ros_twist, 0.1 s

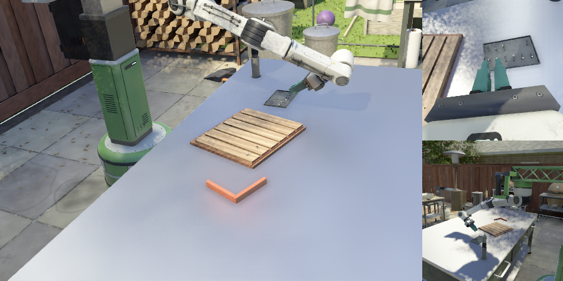R 754 34 833, -82 2 -57, 2 100 0, 13. Base. Camera 1254 -1514 1559, -44 75 -50, 89 45 -10

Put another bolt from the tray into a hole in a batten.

twist: {linear: {x: 0.004, y: 0.082, z: -0.035}, angular: {x: 0.00, y: 0.35, z: 0.12}}
gripper: {position: 0.013}
cmd_vel: {linear: {x: 0.000, y: 0.000}, angular: {z: 0.00}}
